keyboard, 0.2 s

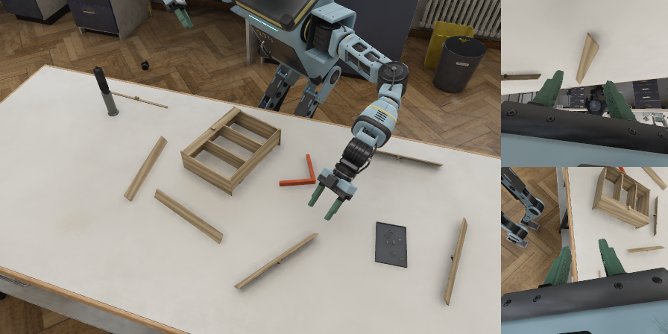R -273 805 1483, 47 71 -53, -20 -50 -84, 44. L 197 996 693, -51 70 -50, 57 -16 -81, 64. Base. Camera 1107, -1 75 66, 100 2 0

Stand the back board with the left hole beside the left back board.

L> d7 f17 s8
